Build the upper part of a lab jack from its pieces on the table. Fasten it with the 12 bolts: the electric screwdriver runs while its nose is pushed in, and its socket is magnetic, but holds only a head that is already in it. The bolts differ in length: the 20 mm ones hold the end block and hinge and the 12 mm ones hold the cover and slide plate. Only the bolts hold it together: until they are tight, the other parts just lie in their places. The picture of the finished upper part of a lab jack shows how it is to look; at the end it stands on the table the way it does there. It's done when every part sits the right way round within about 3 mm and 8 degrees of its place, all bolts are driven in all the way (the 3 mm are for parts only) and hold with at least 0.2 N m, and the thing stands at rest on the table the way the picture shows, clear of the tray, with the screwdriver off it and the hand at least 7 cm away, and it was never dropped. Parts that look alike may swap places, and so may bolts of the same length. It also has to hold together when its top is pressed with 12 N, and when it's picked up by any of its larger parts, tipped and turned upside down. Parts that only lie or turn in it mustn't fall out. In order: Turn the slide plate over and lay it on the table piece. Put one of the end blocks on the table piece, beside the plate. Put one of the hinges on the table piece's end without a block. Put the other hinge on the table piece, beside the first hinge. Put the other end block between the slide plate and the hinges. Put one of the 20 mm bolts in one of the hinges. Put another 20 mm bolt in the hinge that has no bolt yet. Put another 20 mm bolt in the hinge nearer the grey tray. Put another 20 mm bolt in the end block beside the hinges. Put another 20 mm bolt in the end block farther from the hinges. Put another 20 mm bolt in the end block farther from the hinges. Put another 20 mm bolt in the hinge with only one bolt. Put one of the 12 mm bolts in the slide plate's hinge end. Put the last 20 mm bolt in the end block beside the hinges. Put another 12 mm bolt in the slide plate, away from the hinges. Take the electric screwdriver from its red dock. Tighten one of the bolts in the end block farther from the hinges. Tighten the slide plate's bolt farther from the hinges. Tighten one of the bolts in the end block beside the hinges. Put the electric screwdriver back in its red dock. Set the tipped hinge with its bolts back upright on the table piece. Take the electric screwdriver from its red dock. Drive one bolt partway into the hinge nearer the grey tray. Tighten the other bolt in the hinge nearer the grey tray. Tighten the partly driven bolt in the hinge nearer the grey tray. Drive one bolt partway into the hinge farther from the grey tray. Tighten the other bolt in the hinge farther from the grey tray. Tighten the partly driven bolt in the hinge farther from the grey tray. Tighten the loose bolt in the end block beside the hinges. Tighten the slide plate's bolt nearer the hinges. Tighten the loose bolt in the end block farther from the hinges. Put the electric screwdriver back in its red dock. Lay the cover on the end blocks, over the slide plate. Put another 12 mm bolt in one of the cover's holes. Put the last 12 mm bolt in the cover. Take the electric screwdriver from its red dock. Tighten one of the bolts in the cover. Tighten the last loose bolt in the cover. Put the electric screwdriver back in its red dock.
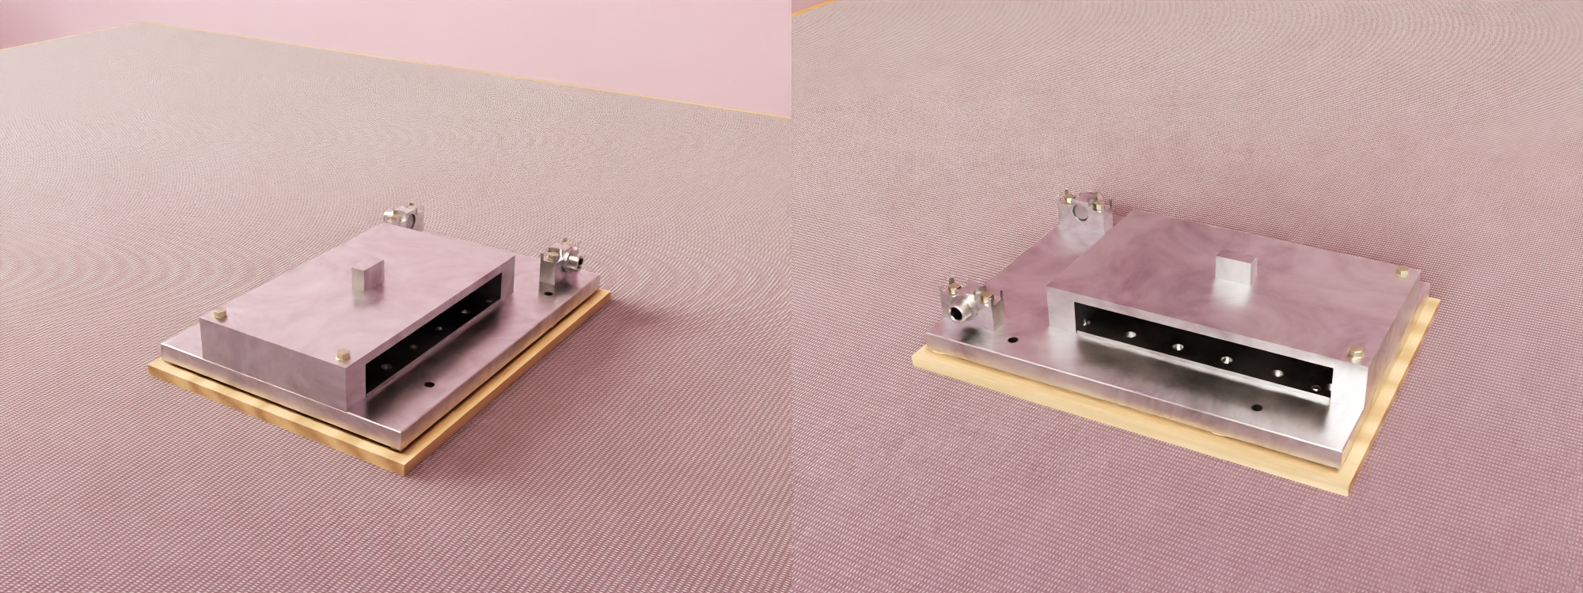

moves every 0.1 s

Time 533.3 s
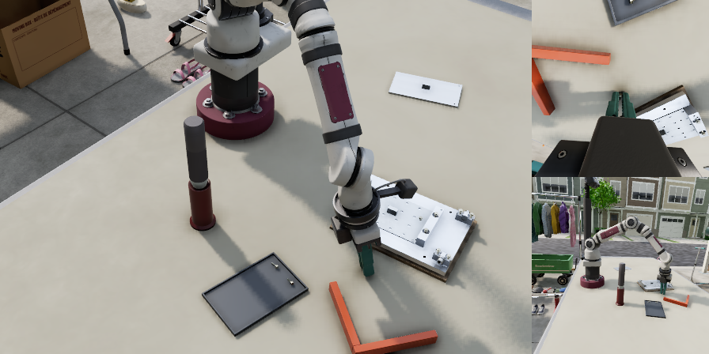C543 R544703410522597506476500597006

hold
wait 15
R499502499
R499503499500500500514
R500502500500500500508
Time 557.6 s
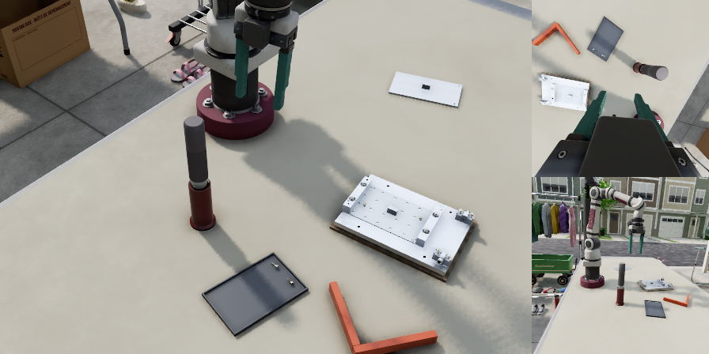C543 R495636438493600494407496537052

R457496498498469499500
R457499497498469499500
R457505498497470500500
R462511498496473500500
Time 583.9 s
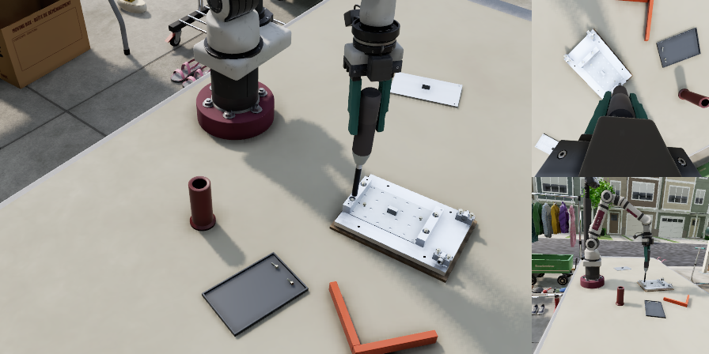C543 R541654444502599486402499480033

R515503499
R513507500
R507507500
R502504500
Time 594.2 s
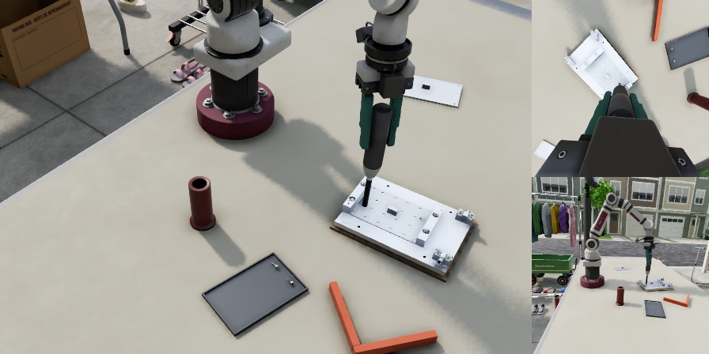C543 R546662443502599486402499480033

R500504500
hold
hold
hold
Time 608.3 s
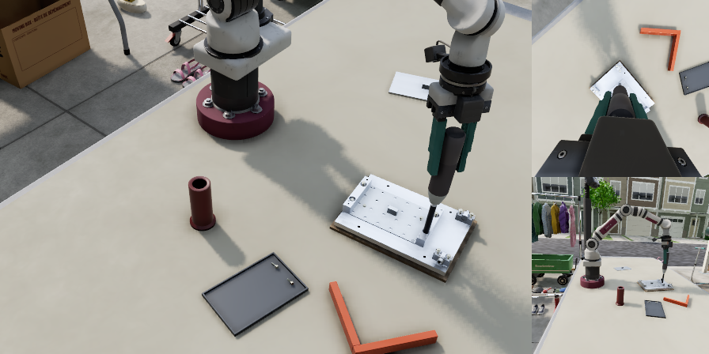C543 R570659424502599486402500480033

hold
R500504500
hold
hold
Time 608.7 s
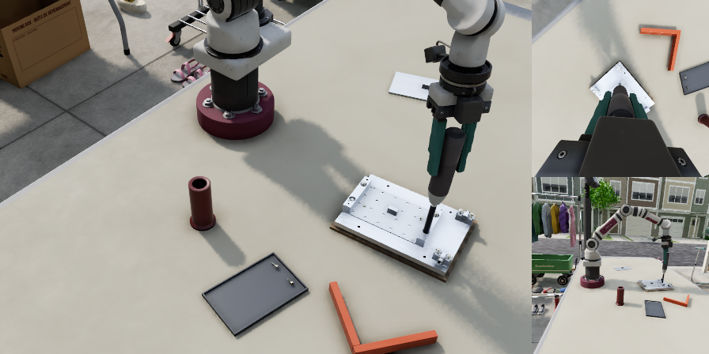C543 R570659424502599486402500480033

R500504500
hold
R500504500
hold
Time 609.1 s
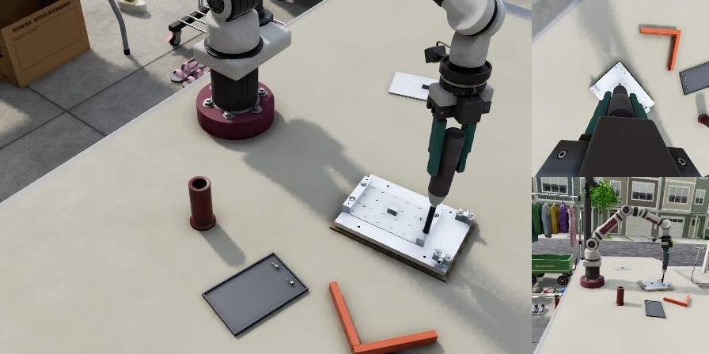C543 R570659424502599486402500480033

R500505500
hold
hold
hold
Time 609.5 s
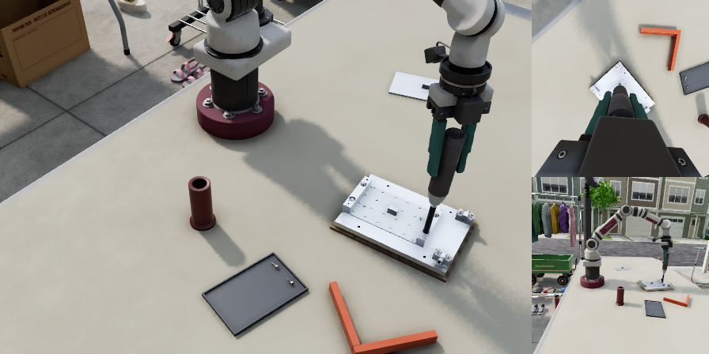C543 R570659424502599486402500480033

hold
hold
hold
hold
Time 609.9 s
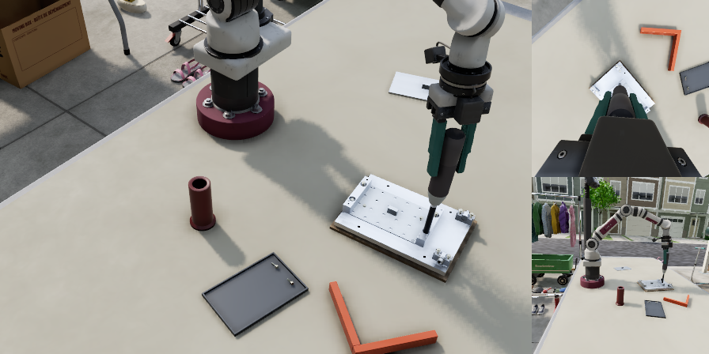C543 R570659424502599486402500480033

hold
hold
hold
hold
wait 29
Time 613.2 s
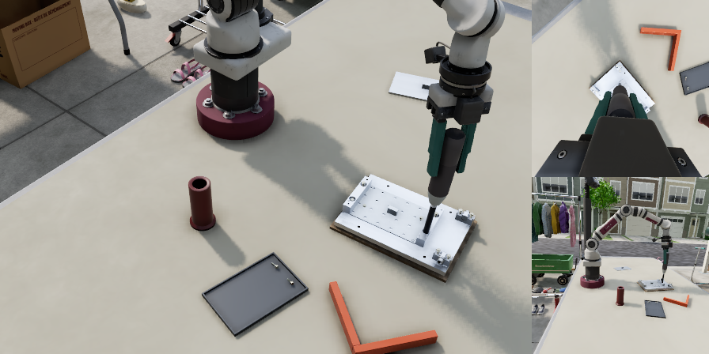C543 R570659424502599486402500480033

R500501500
R500498500
R500495500
R500493500
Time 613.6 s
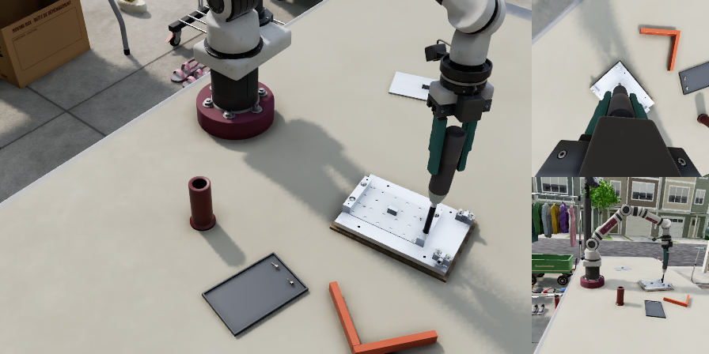C543 R570658424502599486402500480033

R500490499
R501487498
R503490491
R505493483
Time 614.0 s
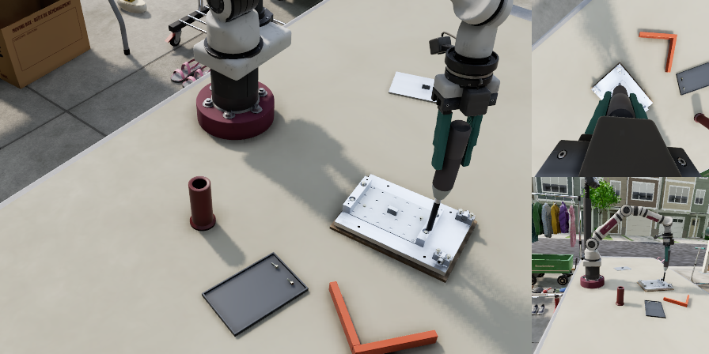C543 R571654422502599487402499480033

R506496478
R506498477
R505500483
R504502489
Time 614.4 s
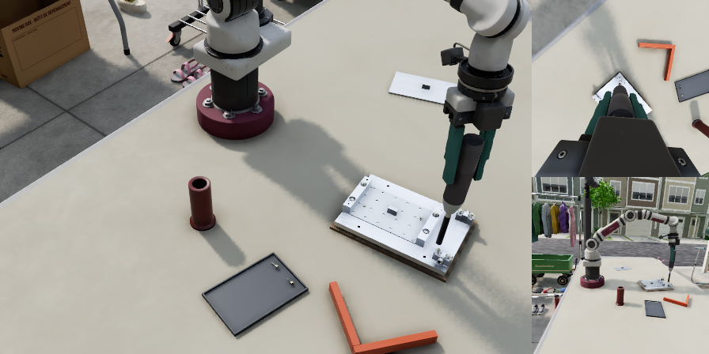C543 R573654415502599487402500480033

R502502495499500500500
hold
R500499500
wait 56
R499500500
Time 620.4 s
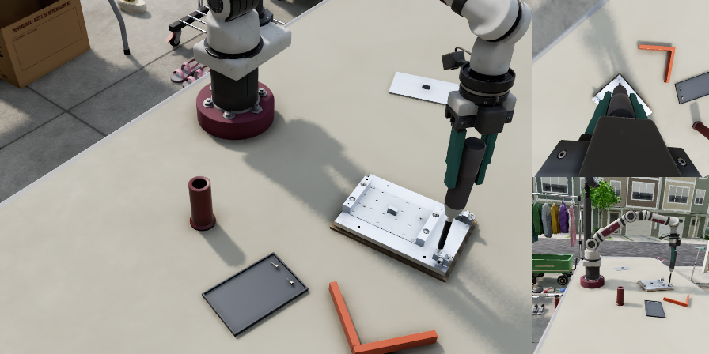C543 R574654413502599486402499480033

R499501499
R499502499
hold
hold
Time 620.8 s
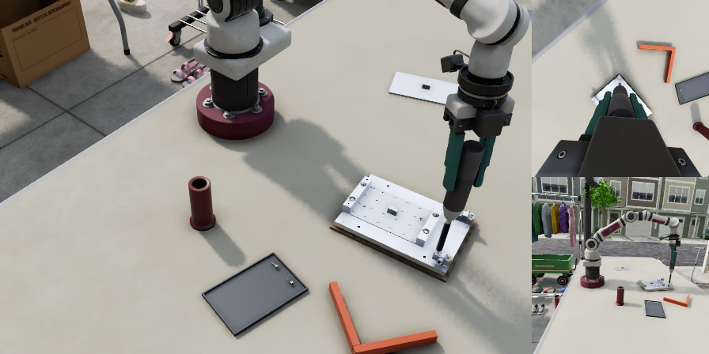C543 R573655413502599486402499480033

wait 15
R500500501
R501502501
R501502501
R501502500
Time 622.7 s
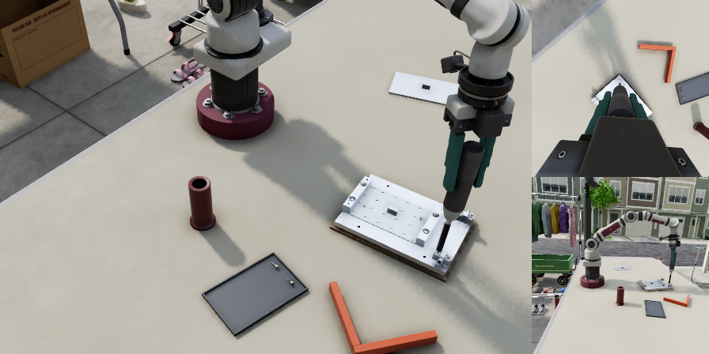C543 R573656413502599486402499480033

R500503499
R500505499
R500506500
R501506500
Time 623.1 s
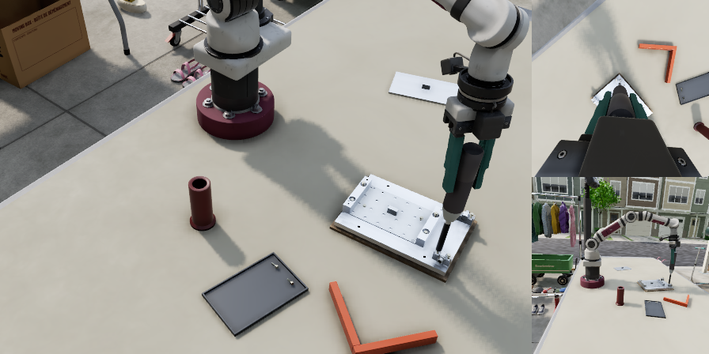C543 R573657413502599486402499480033

R501506499
hold
R498504497
hold
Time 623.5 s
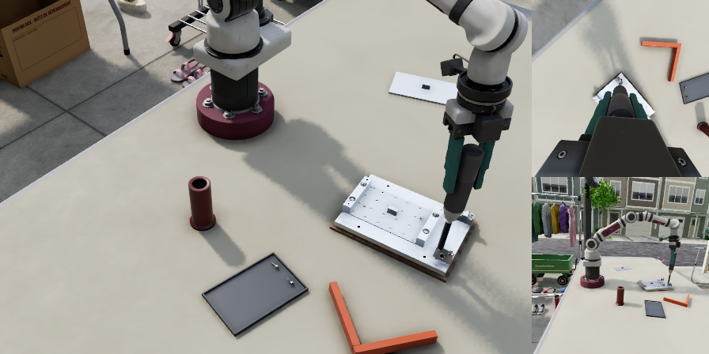C543 R574658414504599489402501480033

hold
hold
hold
hold
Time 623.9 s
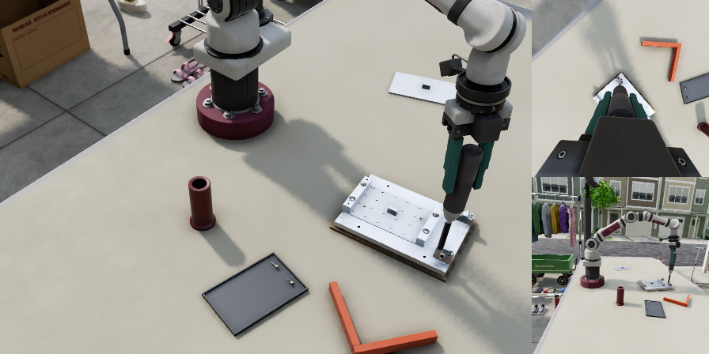C543 R574658414504599489402502480033

hold
hold
hold
hold
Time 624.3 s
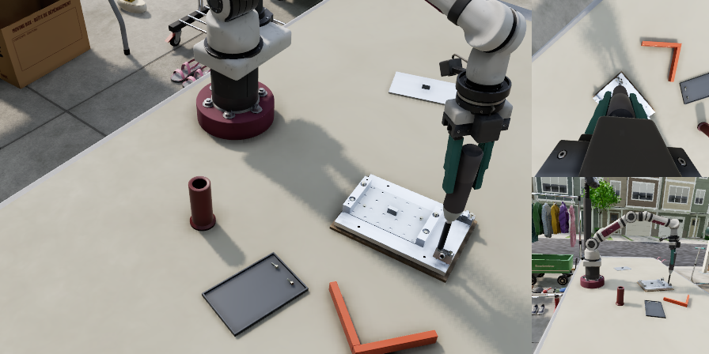C543 R574658414504599489402502480033

hold
hold
hold
hold
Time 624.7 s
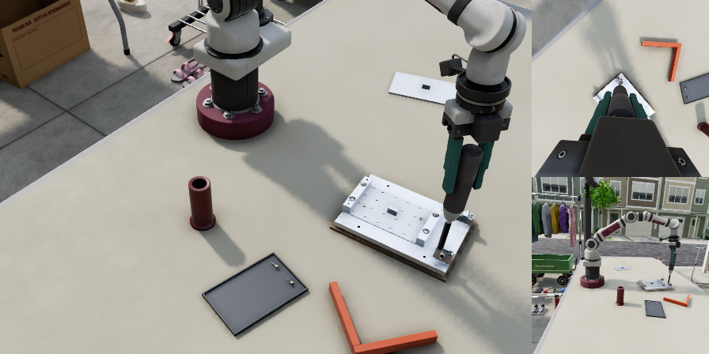C543 R574658414504599489402502480033

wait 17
R499502497
R499501498498500501500
R500500499500500500500
R500499500
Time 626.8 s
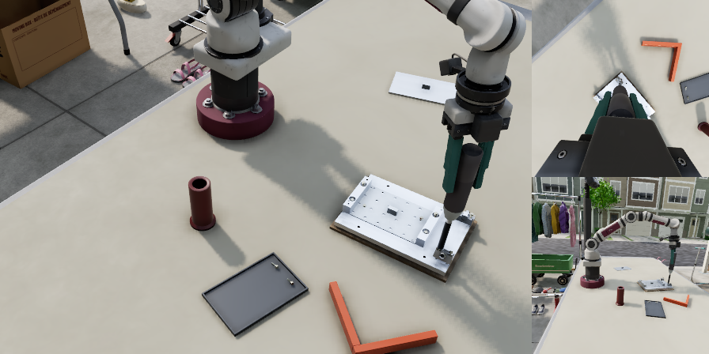C543 R574657414505599490402503480033

R500498500
R500497500
R500496500
hold
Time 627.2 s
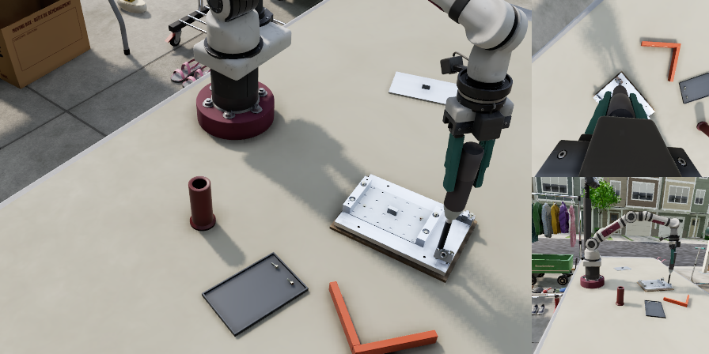C543 R574657414504599489402502480033

hold
hold
hold
hold
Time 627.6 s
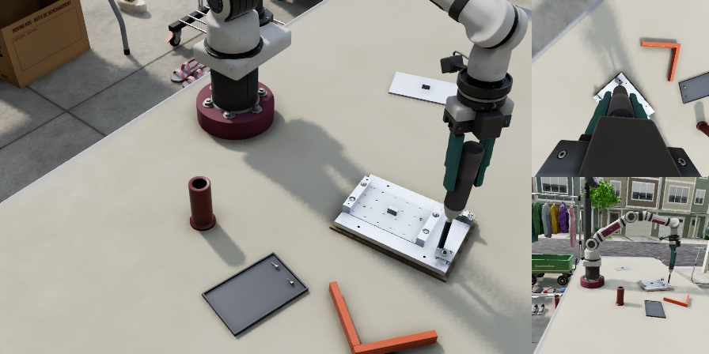C543 R574656414504599489402502480033

hold
hold
R500498500
R500495500
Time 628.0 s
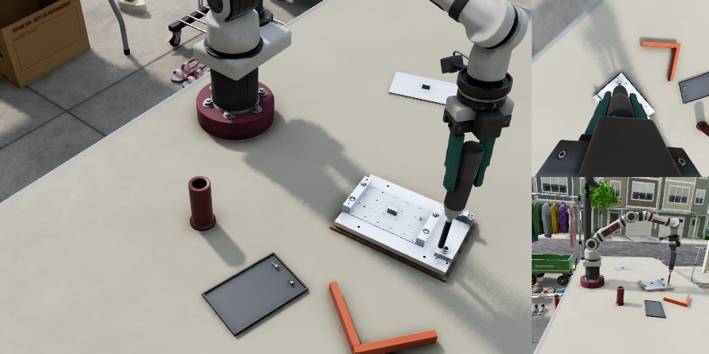C543 R574656414504599489402502480033

R500491500
R500489500
R501490500
R500491499499500501500
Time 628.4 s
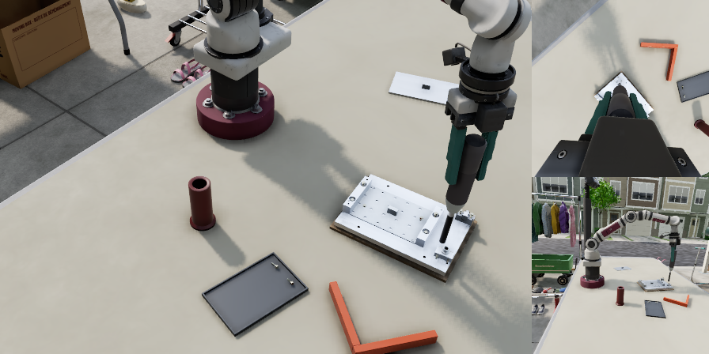C543 R574653414504599489402502480033

R499494498498500501500
R498502498497500501500
R498509498
R499507499
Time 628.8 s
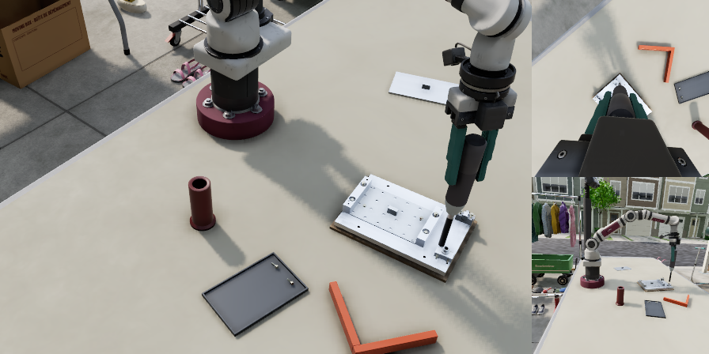C543 R574653413503599486402500480033

hold
hold
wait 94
R500498500
R500495500
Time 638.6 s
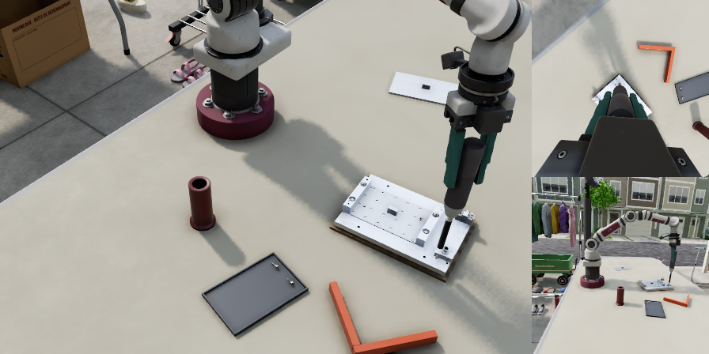C543 R573654413503599486402500480033

R500491501
R500490500
R500489500
R500487500
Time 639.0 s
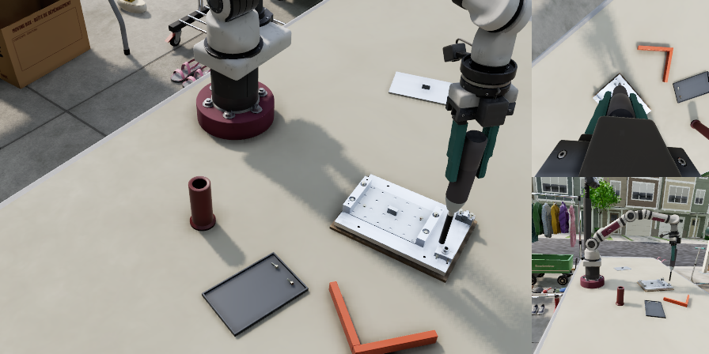C543 R573651413503599486402500480033

R499481500
R496473500
R489469501
R474470504
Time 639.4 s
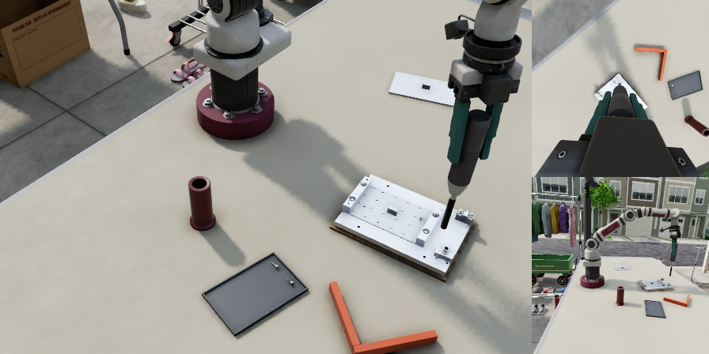C543 R571641413503599486402500480033

R462475508
R455480511500500501500
R452485513
R450487513
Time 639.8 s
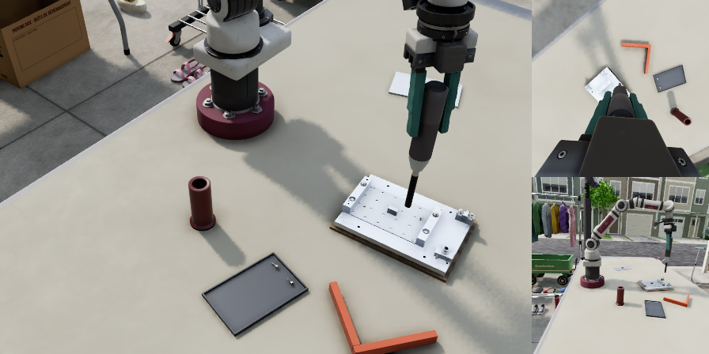C543 R554632417503599485402500480033

R449488512
R449490512
R449492512
R450493513
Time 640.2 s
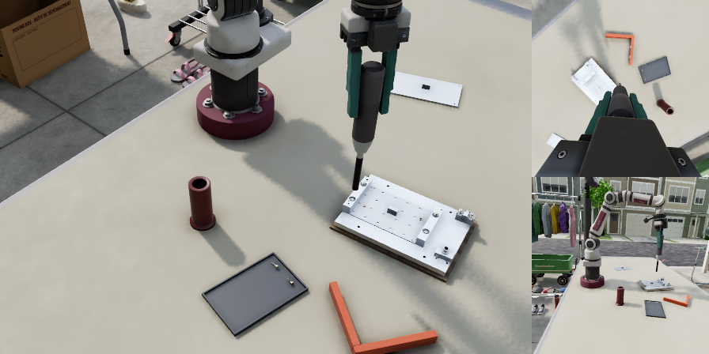C543 R536629421503599485402500480033

R451494513
R451496513
R450499512
R450501512
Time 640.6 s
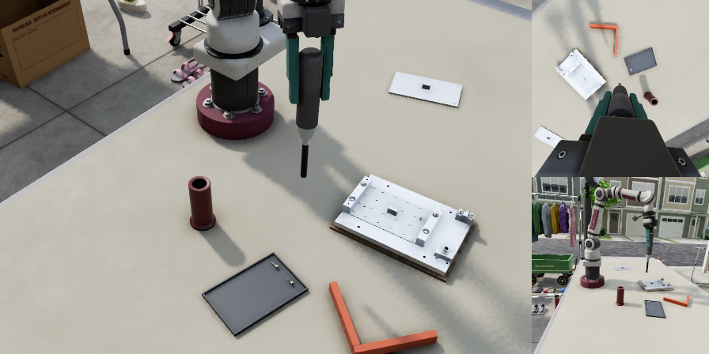C543 R512627427503599485402500480033

R449503512
R449505512
R450506512
R450506513
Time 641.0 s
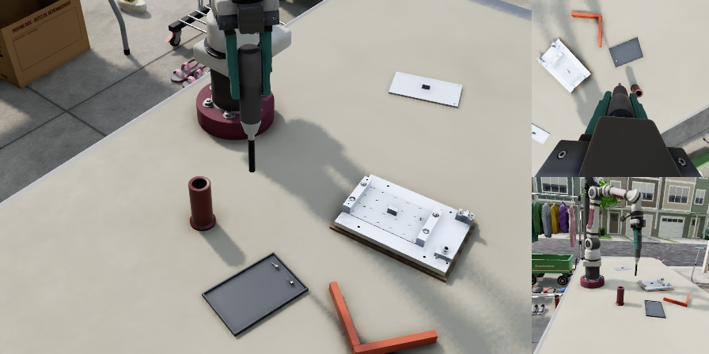C543 R492629431504599485402501480033

R451508513
R454512511
R463516508
R480520505
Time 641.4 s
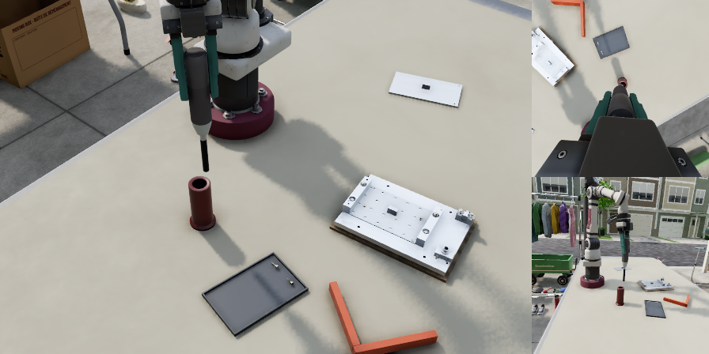C543 R473634436504599485402501480033

R494523502
R499527500
R500529500
R500529500
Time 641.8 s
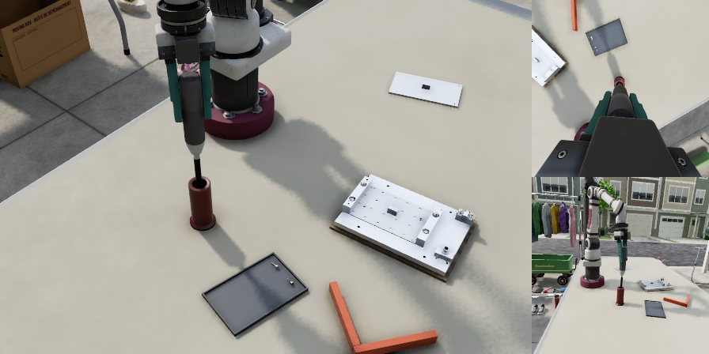C543 R471645436502599486402499480033

R501527500
R500525502
R500523502
R500521501
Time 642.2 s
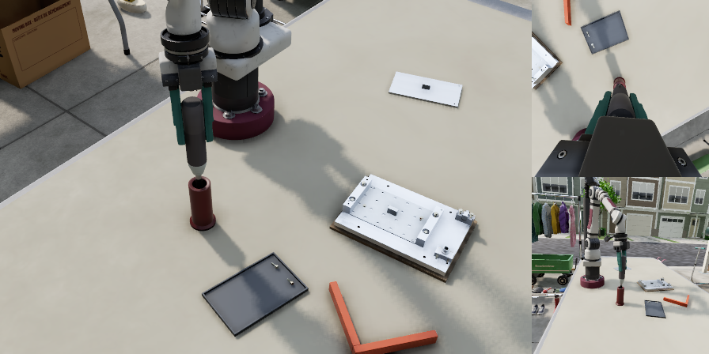C543 R472656436502599485402500480033

R500519501
R500517501
R500514500
hold
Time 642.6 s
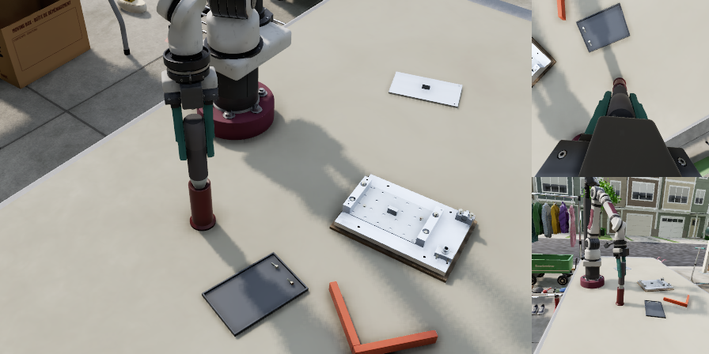C543 R472664436502599486402499480033

R500501500
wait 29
R500500500499500500517
hold
hold
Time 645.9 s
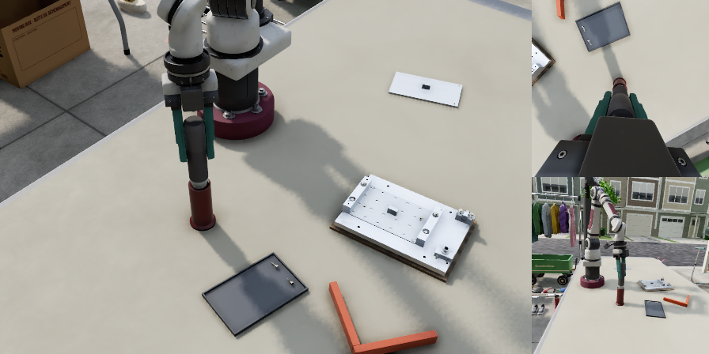C543 R472665437502599486402499480034

R500500499500500500500
hold
hold
R500497500
